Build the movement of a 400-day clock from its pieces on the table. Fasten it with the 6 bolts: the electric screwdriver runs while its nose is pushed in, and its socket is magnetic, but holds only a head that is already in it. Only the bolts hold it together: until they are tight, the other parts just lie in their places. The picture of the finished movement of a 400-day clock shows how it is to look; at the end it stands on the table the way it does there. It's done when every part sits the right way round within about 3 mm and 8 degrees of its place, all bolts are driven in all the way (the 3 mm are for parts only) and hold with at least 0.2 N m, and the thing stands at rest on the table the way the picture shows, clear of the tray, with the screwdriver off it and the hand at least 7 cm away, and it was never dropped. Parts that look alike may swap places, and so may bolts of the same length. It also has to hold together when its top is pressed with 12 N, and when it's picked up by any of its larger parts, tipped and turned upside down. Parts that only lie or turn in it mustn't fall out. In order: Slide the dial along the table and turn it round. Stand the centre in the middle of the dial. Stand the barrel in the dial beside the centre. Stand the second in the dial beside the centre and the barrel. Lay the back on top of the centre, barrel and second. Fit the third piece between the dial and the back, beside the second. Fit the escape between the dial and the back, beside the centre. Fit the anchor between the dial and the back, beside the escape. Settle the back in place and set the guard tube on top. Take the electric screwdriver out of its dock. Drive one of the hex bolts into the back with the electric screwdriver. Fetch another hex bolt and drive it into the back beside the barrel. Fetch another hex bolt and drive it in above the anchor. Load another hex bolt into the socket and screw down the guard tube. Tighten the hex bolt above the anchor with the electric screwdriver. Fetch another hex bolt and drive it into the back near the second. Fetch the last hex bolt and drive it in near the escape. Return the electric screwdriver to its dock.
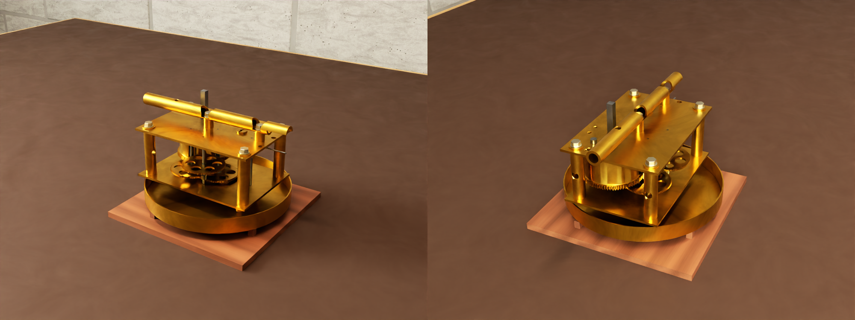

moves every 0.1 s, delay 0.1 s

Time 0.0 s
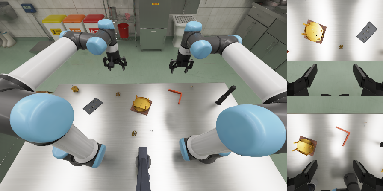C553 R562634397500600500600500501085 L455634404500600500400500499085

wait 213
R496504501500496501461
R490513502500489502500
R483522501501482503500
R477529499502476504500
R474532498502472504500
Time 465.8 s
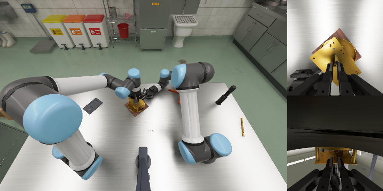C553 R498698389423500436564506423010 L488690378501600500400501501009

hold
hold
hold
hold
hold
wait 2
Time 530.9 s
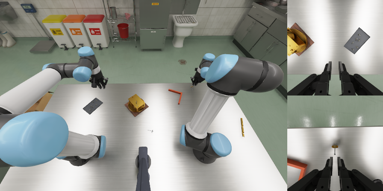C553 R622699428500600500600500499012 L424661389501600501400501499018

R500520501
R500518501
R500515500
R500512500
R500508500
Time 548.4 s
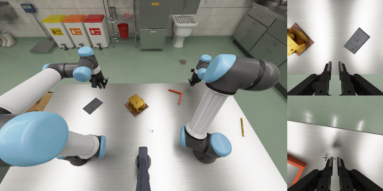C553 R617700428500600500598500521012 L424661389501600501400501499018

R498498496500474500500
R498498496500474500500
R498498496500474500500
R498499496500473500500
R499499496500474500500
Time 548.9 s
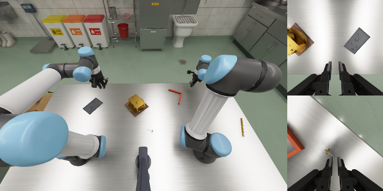C553 R616700426501600500575500566012 L424661389501600501400501499018

R499499496500474500500
R498499496500474500500
R498499496500473500500
R498498496500474500500
R499499497500477500500
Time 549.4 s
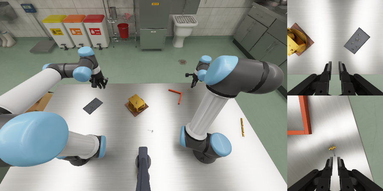C553 R616699424501600500534499594012 L424661389501600501400501499018

R499499498500487500500
R500500499500496500500
hold
hold
hold
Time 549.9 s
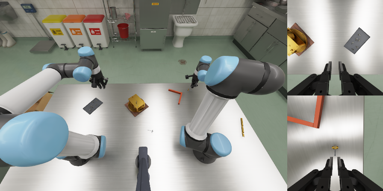C553 R615699423501600501513499599012 L424661389501600501400501499018

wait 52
R500501500
R500508500
R500516501500501501500
R499521501
R499519500
R499516500
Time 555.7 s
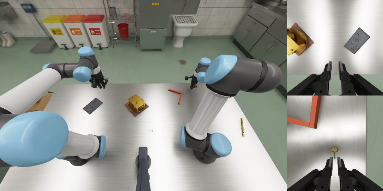C553 R615704423500600500514500599012 L424661389501600501400501499018

R500512500
R500509500
R500507500
hold
hold
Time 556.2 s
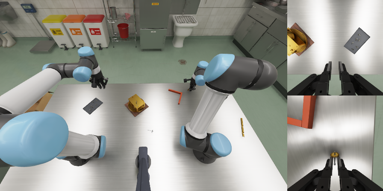C553 R615711423500600501514500599012 L424661389501600501400501499018

R500500500
hold
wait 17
R500500500500500500488
hold
hold
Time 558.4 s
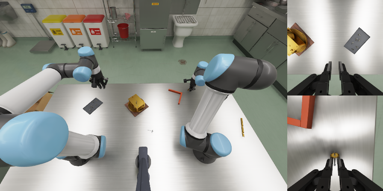C553 R615711423500600501514499599002 L424661389501600501400501499018

hold
hold
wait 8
R500498500
R499489500
R495481502500501500500
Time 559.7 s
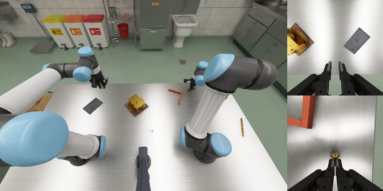C553 R615710423500600500514500599001 L424661389501600501400501499018

R479482508500504500500
R462490514499507500500
R453497515499508500500
R450500514500508500500 L500500500
R450500513501507500500
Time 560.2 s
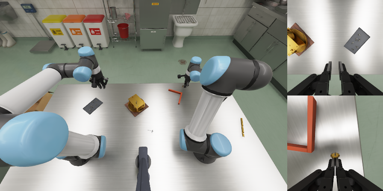C553 R598704429500600500525500597001 L424661389500600501400500499018

R452500511501507501500
R452500508500508501500
R451500506500508501500
R450500504500507500500
R450500502500507500500
